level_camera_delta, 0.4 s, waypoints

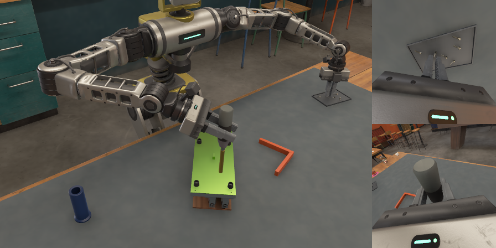R 116 498 657, 92 34 -21, -23 0 -97, 33. L 648 760 1285, -1 99 -11, 100 0 -9, 8. Base. Camera 785, 0 59 81, 100 -1 0

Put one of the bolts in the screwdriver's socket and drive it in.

R500499500500500500490 L499510500500500500502 B500500500
